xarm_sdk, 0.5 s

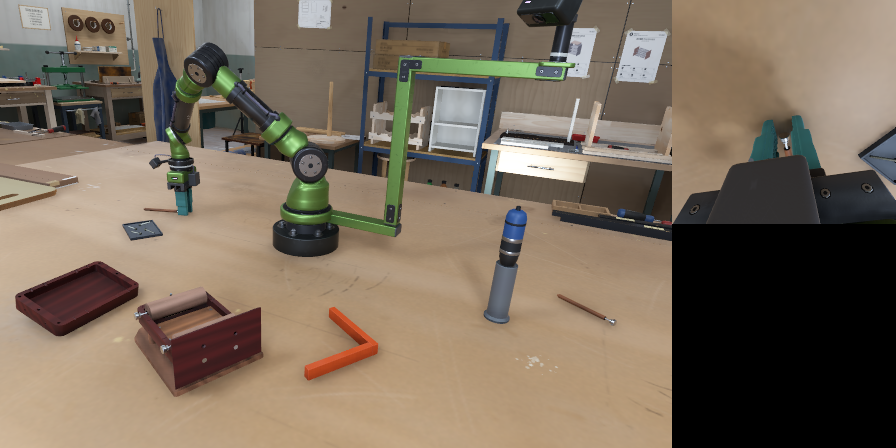R -3 -410 14, -1 1 -100, 94 34 -1, 20. Camera 928 512 450, -85 -39 -35, -44 90 5
arm.set_servo_cartesian([-3.4, -409.6, 13.7, -179.6, -0.6, 109.7])
arm.set_gripper_position(179)

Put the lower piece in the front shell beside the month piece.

arm.set_servo_cartesian([-3.4, -409.5, 17.6, -179.6, -0.5, 109.7])
arm.set_gripper_position(53)
